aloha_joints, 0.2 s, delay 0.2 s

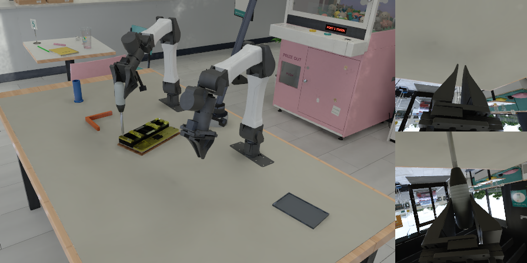R joints 34 4 96 20 90 0, 459 -32 220, 71 48 -51, -56 83 0, 37. L joints -11 -2 106 55 92 -3, 361 370 125, 35 11 -93, -16 99 6, 13. Camera 965 1171 723, -52 -72 -45, -82 58 3
[-0.198, -0.039, 1.850, 0.960, 1.608, -0.056, 0.17, 0.590, 0.077, 1.682, 0.342, 1.565, -0.002, 0.49]

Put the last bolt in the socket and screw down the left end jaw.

[-0.198, -0.039, 1.850, 0.960, 1.608, -0.056, 0.17, 0.588, 0.086, 1.681, 0.339, 1.565, -0.002, 0.36]
